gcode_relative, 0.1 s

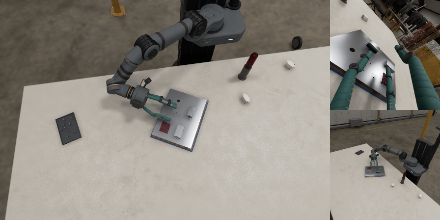R 543 -290 79, 47 86 -19, 9 16 98, 81. Base. Camera 935 -365 1002, -40 4 -92, 14 99 -2

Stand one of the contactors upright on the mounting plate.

G91 G1 X0.4 Y0.9 Z8.0
